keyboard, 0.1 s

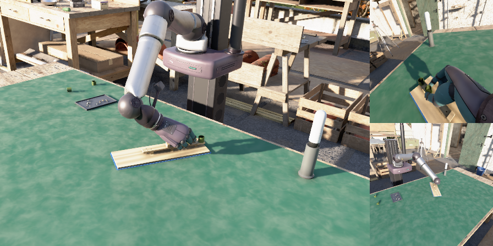R 43 564 1016, 41 71 58, 81 1 -59, 7, tips 15 31 125, 15 62 126, 7 44 65, -10 42 57, -21 41 52. Base. Camera 604, 2 44 90, 100 -5 0

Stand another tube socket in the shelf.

> x1 thumb 0 -4 1 index 0 4 1
